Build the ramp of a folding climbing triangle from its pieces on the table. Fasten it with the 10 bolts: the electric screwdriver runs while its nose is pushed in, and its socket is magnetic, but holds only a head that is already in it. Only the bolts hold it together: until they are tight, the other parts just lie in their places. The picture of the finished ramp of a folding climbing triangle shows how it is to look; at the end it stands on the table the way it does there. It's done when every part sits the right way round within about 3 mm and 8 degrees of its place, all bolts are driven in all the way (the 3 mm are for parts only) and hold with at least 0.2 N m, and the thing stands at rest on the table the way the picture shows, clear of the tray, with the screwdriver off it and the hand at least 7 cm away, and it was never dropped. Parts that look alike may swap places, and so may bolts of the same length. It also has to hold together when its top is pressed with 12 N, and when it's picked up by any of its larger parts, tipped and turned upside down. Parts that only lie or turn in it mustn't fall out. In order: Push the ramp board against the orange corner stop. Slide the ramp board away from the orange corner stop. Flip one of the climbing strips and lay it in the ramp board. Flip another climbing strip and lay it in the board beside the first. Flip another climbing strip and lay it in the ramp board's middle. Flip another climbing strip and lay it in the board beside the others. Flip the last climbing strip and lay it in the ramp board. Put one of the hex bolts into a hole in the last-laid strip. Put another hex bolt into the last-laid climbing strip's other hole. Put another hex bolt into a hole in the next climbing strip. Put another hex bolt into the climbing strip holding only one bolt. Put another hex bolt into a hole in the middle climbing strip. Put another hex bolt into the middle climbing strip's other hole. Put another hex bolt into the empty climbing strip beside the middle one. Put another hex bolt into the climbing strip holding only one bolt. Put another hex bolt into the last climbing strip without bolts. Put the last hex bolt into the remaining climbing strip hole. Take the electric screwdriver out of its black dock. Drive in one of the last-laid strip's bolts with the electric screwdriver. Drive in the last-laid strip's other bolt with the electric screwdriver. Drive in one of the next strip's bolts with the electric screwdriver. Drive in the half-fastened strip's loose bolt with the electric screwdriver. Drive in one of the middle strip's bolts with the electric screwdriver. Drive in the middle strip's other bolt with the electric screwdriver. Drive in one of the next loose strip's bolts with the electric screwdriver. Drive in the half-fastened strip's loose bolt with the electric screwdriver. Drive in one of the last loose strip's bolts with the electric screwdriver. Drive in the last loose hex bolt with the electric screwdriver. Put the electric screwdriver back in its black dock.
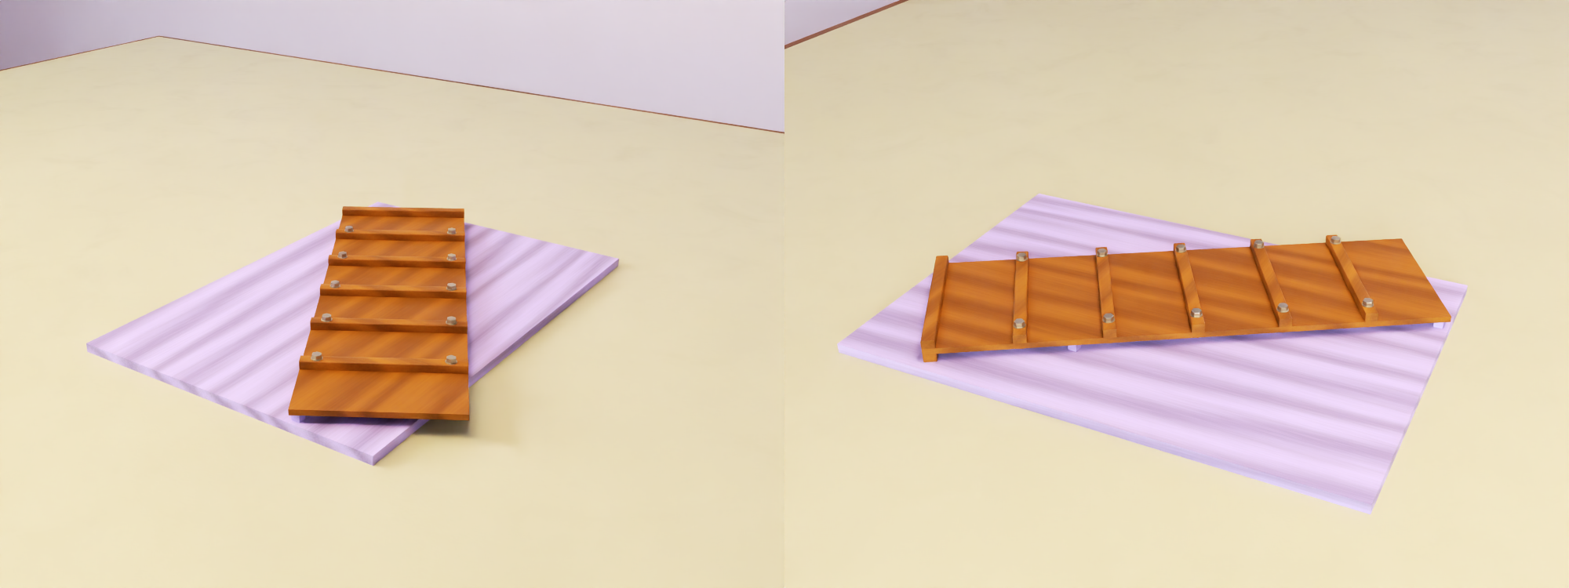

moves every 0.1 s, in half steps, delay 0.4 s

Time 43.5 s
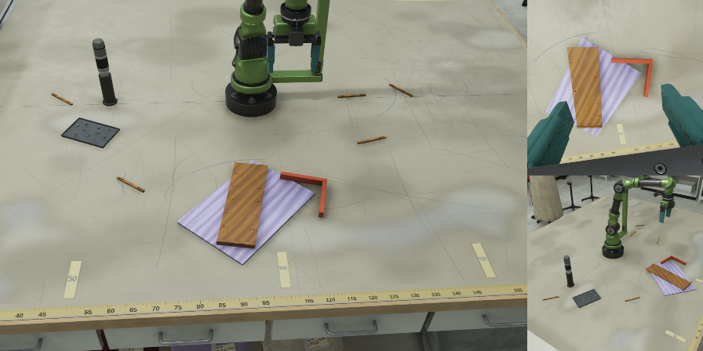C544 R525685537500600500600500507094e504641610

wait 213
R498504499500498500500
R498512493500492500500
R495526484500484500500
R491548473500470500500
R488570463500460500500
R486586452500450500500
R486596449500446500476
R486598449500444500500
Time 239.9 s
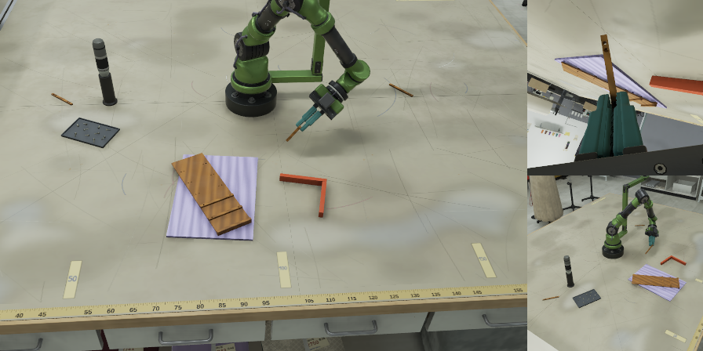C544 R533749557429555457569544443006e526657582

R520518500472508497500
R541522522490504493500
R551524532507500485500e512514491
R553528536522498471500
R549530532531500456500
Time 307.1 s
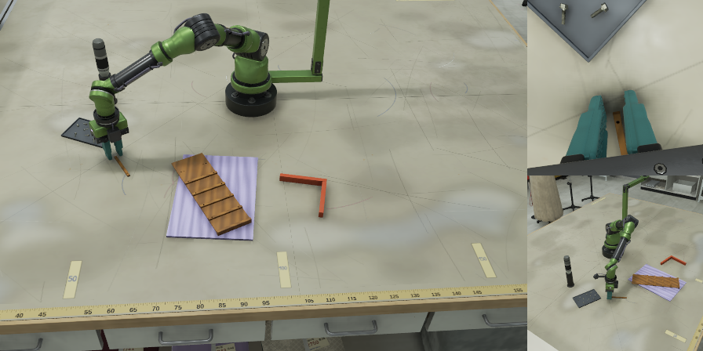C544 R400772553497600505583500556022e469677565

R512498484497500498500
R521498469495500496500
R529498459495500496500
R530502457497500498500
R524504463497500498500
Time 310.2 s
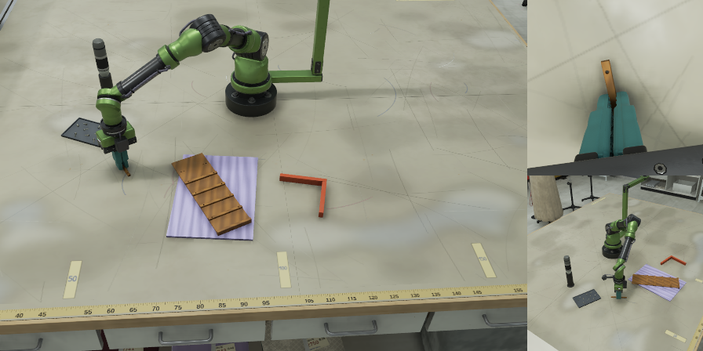C544 R408772541500600500583500556006e473676563

R594468492501424498500
R606478490501416498500
R608486490501412498500e550454540
R608494490500414500500
R604502492500416500500e516464548
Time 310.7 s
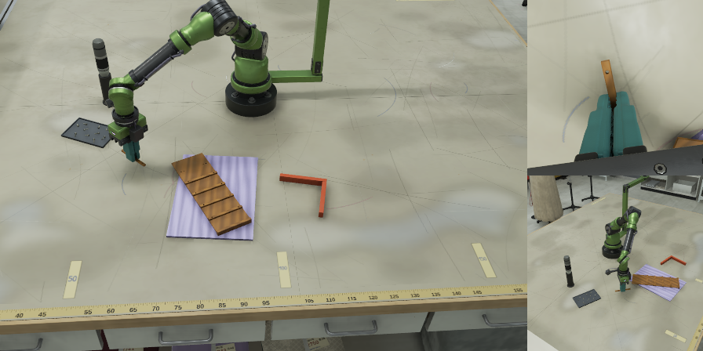C544 R420762540500600499560501580006e481665569

R593508493500424500500e492470547
R573514493500440500500e486482532
R551516496500458500500
R527514498501476498500e489500504
R513512500501490498500
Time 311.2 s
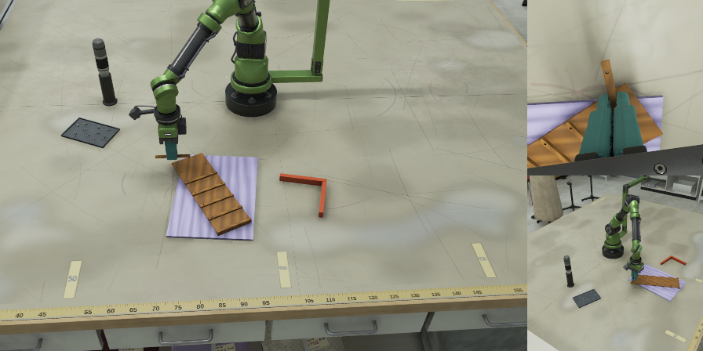C544 R448759538500600500484500599006e492653581

hold
hold
hold
hold
hold
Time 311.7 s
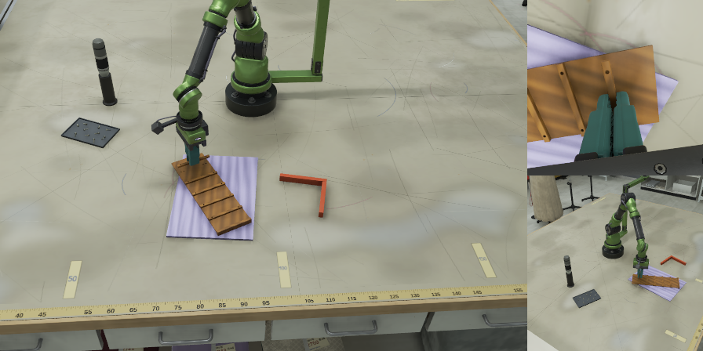C544 R460763537500600500451500587006e489651585

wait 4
R500502500
R498506499
R498512499
R497516500e488506496
R499516502
R500516500
R501514498e488506496
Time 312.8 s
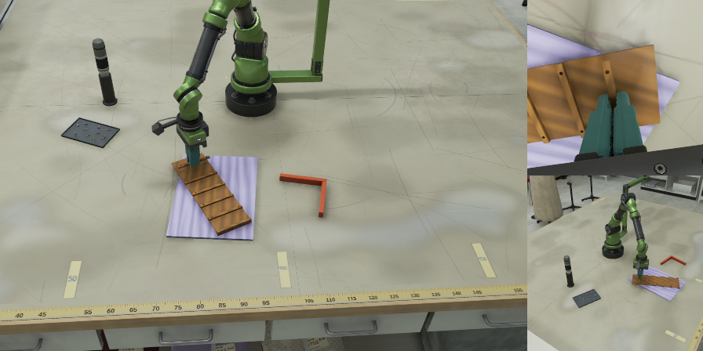C544 R460764537500600500451500587006e489651584

R500510500
R500506500
R500504500
hold
hold
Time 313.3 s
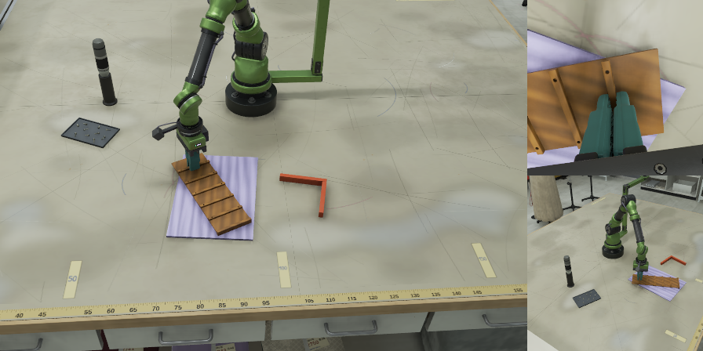C544 R460768537500600500451500587006e486653582

hold
hold
hold
R500504500500500500514
R500504500500500500509
R500502500
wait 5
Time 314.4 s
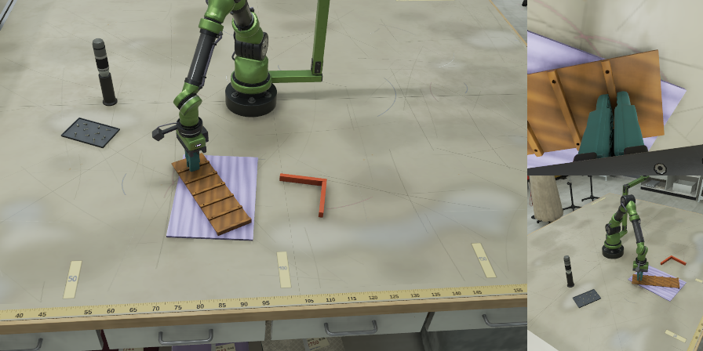C544 R460768537500600500451500587014e485653583

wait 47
R503500500
R501496498
R500490500
R492478504500502503500
R480466510501506506500
R463456519504512511500
R445452529505520516500
R428456535505526524500
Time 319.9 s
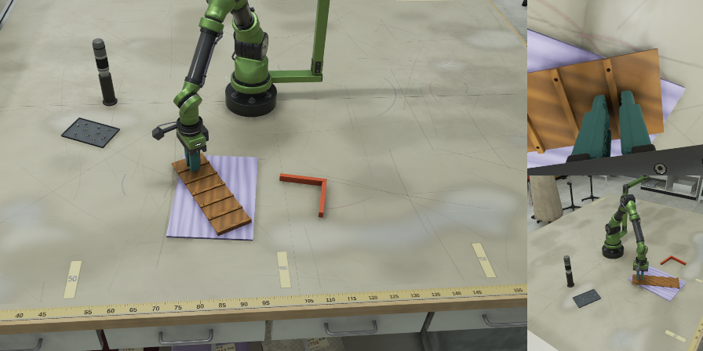C544 R460767537500600500451500587015e486653583

R417462543507528528540
R413466544505530529540
R410470545503532532540
R409476546500532533540
R408480548500530533540
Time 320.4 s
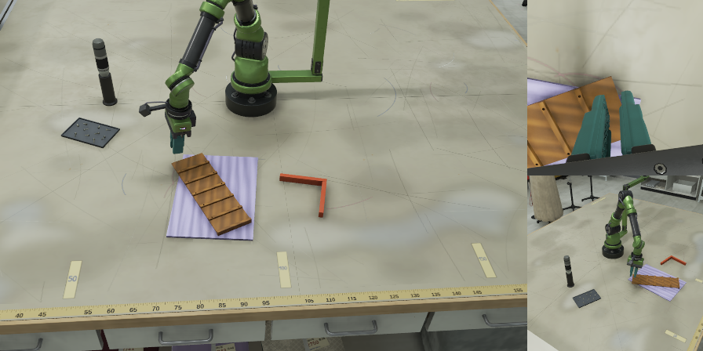C544 R446755544485599505467491594015e489649589

R407484550499530534540
R407486550496528535537e506514472
R407492550495528536500
R408496548492528537500
R414502543492524534500
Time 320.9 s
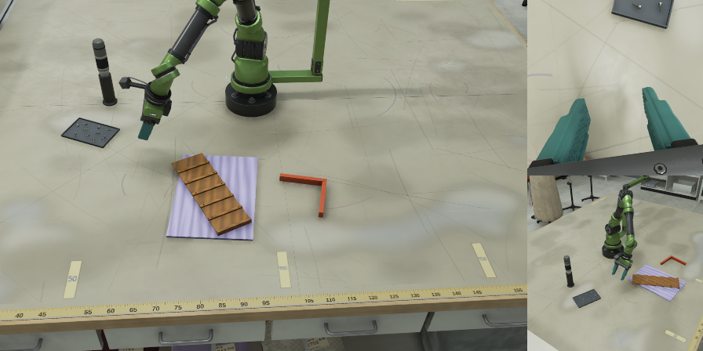C544 R422748557460591514500484599064e490648590

R424506540493520530500
R441506531495514524500
R463504519495508516500
R481502508498504509500
hold
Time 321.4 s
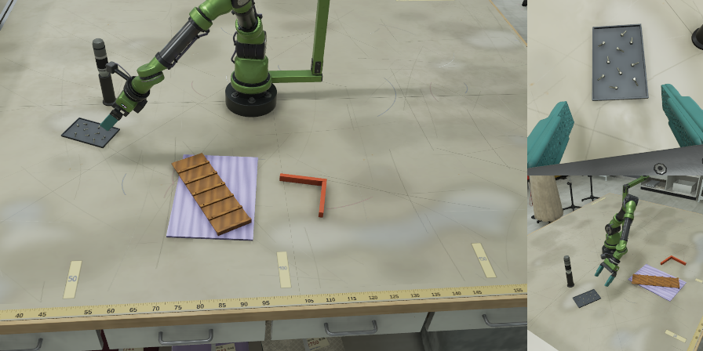C544 R398747569438575522528494596094e490654580

hold
R500502500
hold
hold
hold
